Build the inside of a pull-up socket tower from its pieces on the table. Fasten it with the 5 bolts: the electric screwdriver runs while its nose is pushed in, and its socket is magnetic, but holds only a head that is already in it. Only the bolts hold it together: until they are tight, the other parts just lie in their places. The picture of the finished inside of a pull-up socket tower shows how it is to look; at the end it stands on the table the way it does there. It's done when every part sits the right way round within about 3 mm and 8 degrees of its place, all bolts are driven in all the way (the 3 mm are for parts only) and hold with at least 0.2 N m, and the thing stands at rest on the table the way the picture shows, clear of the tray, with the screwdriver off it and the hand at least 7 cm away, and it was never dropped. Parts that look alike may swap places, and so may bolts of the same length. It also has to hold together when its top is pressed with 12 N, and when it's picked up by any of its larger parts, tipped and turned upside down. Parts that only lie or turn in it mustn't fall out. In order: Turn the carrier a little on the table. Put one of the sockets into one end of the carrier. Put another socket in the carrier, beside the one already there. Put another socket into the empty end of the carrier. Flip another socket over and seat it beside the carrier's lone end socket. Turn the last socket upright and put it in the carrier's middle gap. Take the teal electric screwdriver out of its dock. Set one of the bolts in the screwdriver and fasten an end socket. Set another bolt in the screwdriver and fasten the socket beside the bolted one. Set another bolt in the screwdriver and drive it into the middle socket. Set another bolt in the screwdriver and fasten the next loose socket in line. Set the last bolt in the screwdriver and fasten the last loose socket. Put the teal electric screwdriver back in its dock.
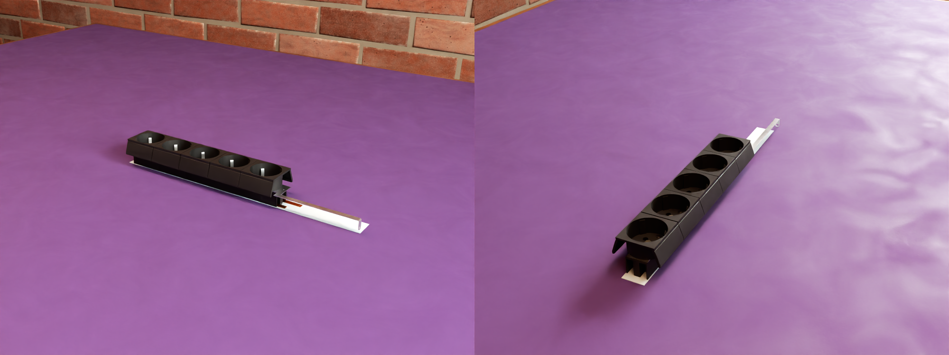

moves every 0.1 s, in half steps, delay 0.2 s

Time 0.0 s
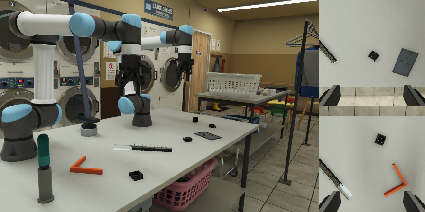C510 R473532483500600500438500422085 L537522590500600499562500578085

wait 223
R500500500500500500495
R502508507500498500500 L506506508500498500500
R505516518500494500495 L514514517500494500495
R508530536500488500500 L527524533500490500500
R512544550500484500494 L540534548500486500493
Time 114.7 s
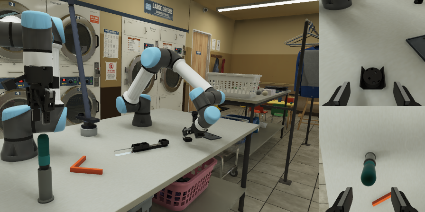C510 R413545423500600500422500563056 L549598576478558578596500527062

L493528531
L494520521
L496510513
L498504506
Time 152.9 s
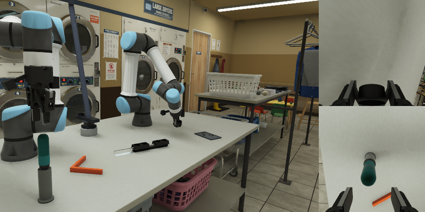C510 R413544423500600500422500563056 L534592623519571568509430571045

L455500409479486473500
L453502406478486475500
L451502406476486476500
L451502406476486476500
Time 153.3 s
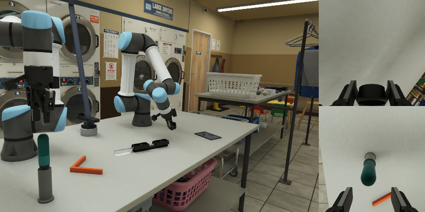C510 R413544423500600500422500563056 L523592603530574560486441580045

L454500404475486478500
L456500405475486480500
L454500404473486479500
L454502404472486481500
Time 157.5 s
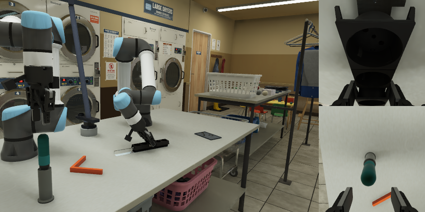C510 R413544423500600500422500563056 L493601545548582531445501583045

L500504500
hold
L499504502
hold
L500504500
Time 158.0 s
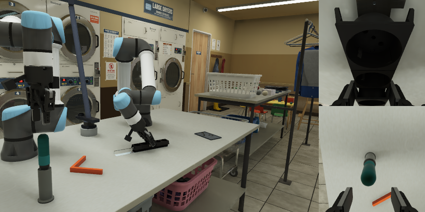C510 R413544423500600500422500563056 L493601545548582531445501583045

hold
L502500501
L501502502
L500504500
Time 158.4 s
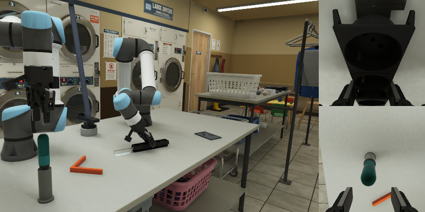C510 R413544423500600500422500563056 L493602545548582531445501583045

L498504499
hold
L500500500
hold
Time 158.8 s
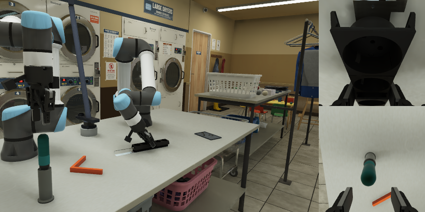C510 R413544423500600500422500563056 L493603545548582531445501583045

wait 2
L500502500
L500504500
L500506500
L500506500
L500506500
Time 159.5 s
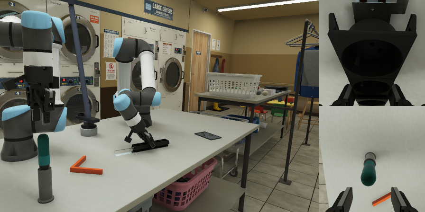C510 R413544423500600500422500563056 L493603545548582531445501583045

L500506500
L500506500
L500508500
L500500500
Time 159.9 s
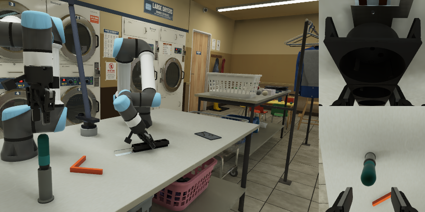C510 R413544423500600500422500563056 L493604545549582531445501583045

hold
hold
hold
hold
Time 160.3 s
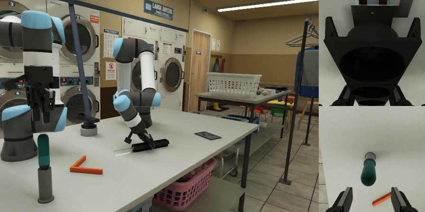C510 R413544423500600500422500563056 L493604545548582531445501583045

L500500500500500500515
L500500500500500500513
hold
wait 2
L500494500
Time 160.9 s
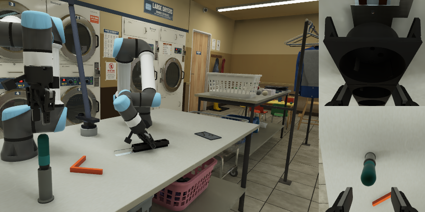C510 R413544423500600500422500563056 L493604545548582531445501583058

L500484500500500500504
L497468497
L492454493
L490456493
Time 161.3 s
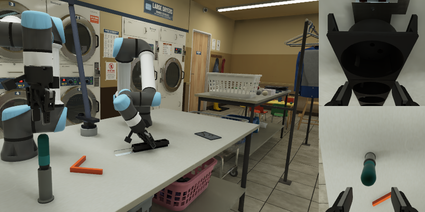C510 R413544423500600500422500563056 L493603545548582531445501583059

L491466495
L495482496
hold
L500500500
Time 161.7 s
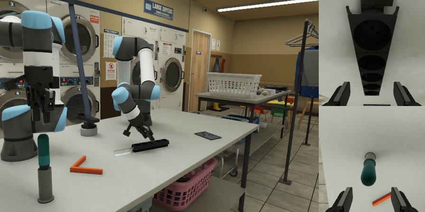C510 R413544423500600500422500563056 L491594544549582531445501584062

hold
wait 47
R500504500 L501496502
R502510499 L505490504
R502522499 L517484512501498504500
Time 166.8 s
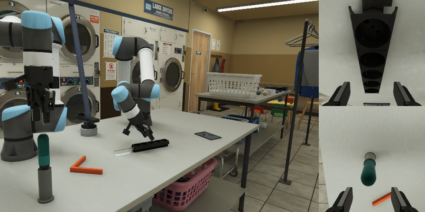C510 R413545423500600500422500563056 L491593544548582531445501583062

R503538497 L532478524503496509500
R505552497 L550478540504496516500
R505562497 L568480552502496520500
R502560499 L575484556502496520500
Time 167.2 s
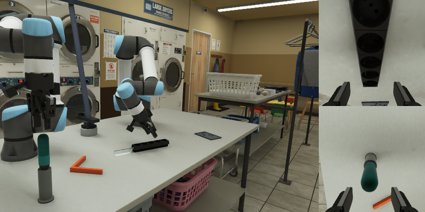C510 R413551422500600500422500563056 L496589548544584533444497583062

R502558501 L578482559500494521500
R500548500 L578482559498496520500
R500540500 L582482561498496520500
R500526500 L581484558497496518500
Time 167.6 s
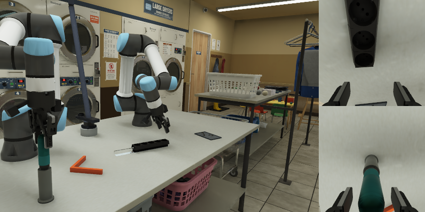C510 R414564422500600500422499563056 L513585561529589534442488581062

R500514500 L581484558495498517500
R500506500500500500460 L577484557493498517500
R500502500500500500460 L579484557491498516500
R500500500500500500460 L579486557490500514500
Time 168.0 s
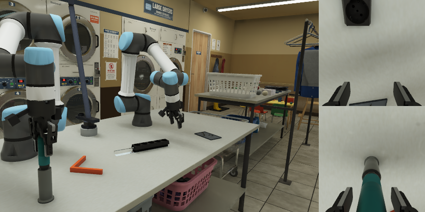C510 R414569422500600500422500563056 L530582574516594531443483580062

R499502502500500500490 L578484559490500512500
R499500502500500500490 L580484560489500509500
R500500500500500500490 L579484557487500509500
L579486557488500507500
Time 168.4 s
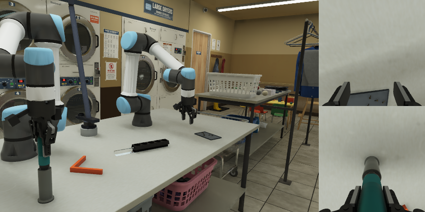C510 R414569422500600500422500563032 L548578587506597523444484582062

L582486559488502507500
L582486559486502504500
L582484559485502502500
L575484554485502500500
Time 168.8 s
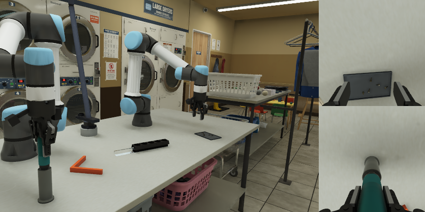C510 R414569422500600500422500563032 L565575600500599512446490583062

L570486551488502498500
L557488540490502499500
L538492526494500498500
L521496515
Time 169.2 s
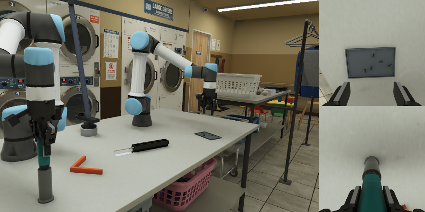C510 R414569422500600500422500563032 L581572612500600502447498585062

L508500507
L502500501500500500500
hold
hold
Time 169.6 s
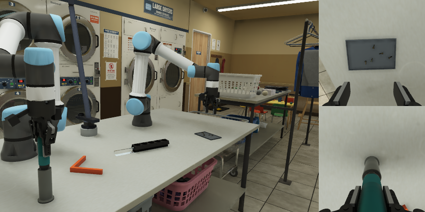C510 R414569422500600500422500563032 L585571615501600500447500585062

hold
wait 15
L500502500500506500496
L500504500500514500500
L498508499500528500494
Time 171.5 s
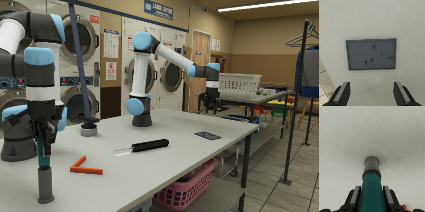C510 R414569422500600500422500563032 L585571615500600500448500585062

L498514499500546500500
L500520500500562500495
L499524502500574500500
L499526502500582500495
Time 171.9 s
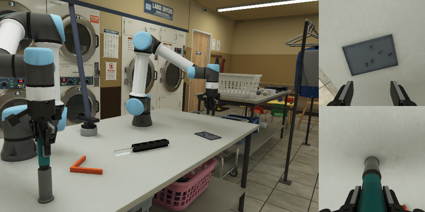C510 R414569422500600500422500563032 L585574615500600500472500596048

L498526499500582500500
L498524499498580499494
L498524501498582499500
L499524502500582500495
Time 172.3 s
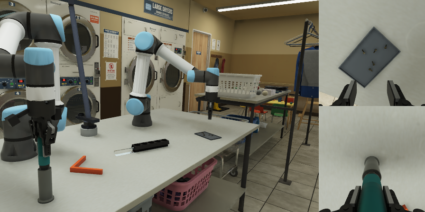C510 R414569422500600500422500563032 L585579615500600500532500595038

L500526500500582500500
L498526499501584498495
L498526499501584498500
L500526500500582500495
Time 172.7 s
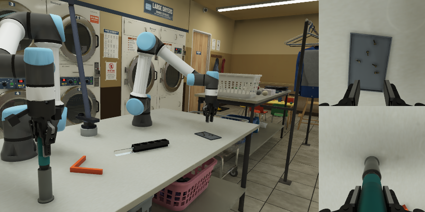C510 R414569422500600500422500563032 L585585615500600499581500558029

L500526500500582500500
L500524500500582500495
L498524499500582500500
L498526499500582500495
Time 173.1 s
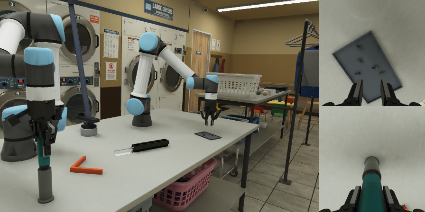C510 R414569422500600500422500563032 L585590615500600500600500499020

L498526501500582500500
L499524502498580499495
L500524500498582499500
L500524500501580498500
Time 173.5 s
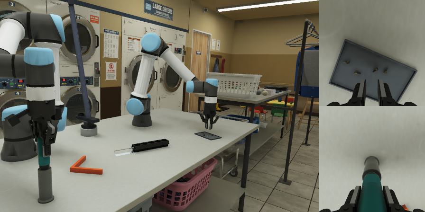C510 R414569422500600500422500563032 L584596615500600500580500441012

L498522499501570498500
L500518500500558500500
L500512500500540500500
L500506500500524500500
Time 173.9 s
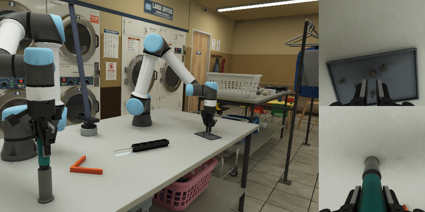C510 R414569422500600500422500563032 L584601615501600500537500407012

hold
L500502500
hold
hold
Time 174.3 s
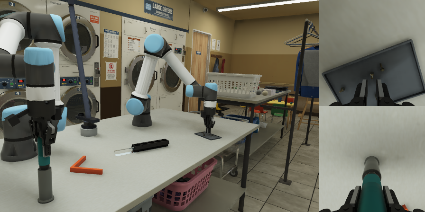C510 R414569422500600500422500563032 L584602615500600500522500402012

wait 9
L500504500
L498508499
L498510499
L500510500
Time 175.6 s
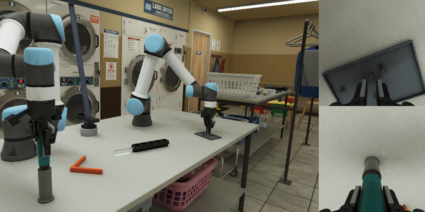C510 R414569422500600500422500563032 L584602615500600500522500402012

L500510500
L500508500
L500506500
L500506500
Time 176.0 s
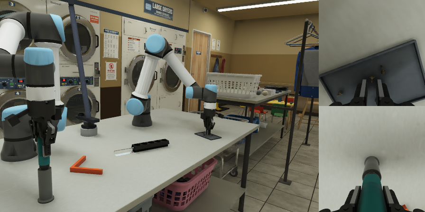C510 R414569422500600500422500563032 L584605615500600500522500402012

L500506500
L500508500
L500500500
hold
hold
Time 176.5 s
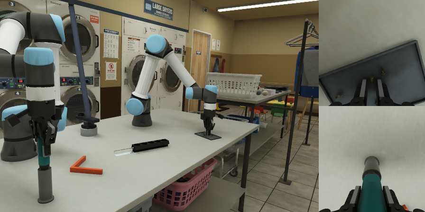C510 R414569422500600500422500563032 L584606615500600500522500402012

hold
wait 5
L500502500
L500504500500500500487
hold
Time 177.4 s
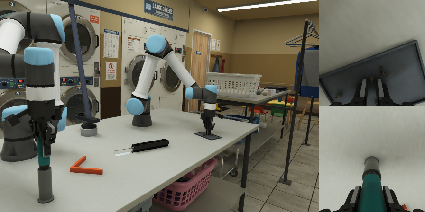C510 R414569422500600500422500563032 L584606615500600500522500402012

hold
L500498500
L500500500
L500508500
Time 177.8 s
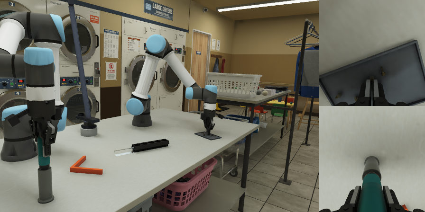C510 R414569422500600500422500563032 L584606615500600500522500402002

hold
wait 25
R500494500 L500502500
R500484500 L500494500
R500464500 L498476499
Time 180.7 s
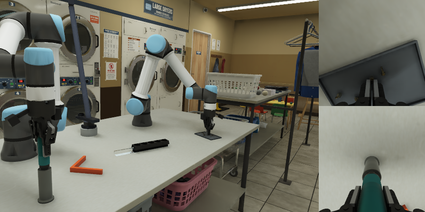C510 R414569422500600500422500563032 L584606615500600500522500402002

R501444498 L498458499500496500500
R501428498 L494452494499486504500
R500422500 L483458488498474508500
R502416501 L470468482495458511500
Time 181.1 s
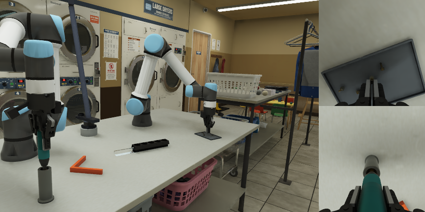C510 R414562422500600500422500563032 L584601615501600500523500403002

R503416503 L460484475495442517500
R509424513500494500500 L452494471495430522500
R518440531499486498500 L449498470497426524500
R531462549497478495500 L449498470499424525500
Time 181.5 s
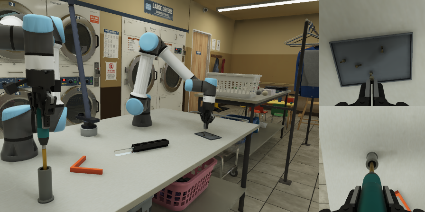C510 R414545422500600500422500563032 L578594611493600496552500414002

R542478567495470494500 L447500467502424528500
R549492580495466494500 L447500467504426528500
R551498587496464493500 L447500469507424531500
R552498589497462491500 L449500470509424532500
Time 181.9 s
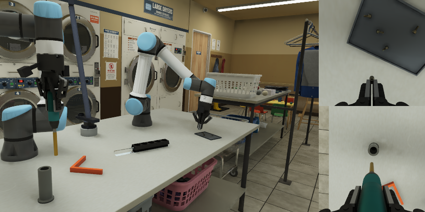C510 R420536432503600498413504550032 L567594604480597487589512455002

R552500589497462491500 L449500470513426533500
R554498590497462491500 L447498469516428536500
R554498590497462491500 L447498469518428537500
R554498590497462491500 L449500470520430537500
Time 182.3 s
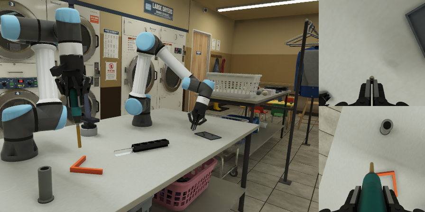C510 R431536451509599496403510523032 L555594597468592479593535510002

R552500589498462493500 L449500468522430538500
R553500587497462491500 L449500468525432541500
R553498587497462491500 L449500470528432544500
R553498587497462491500 L449500470531434543500
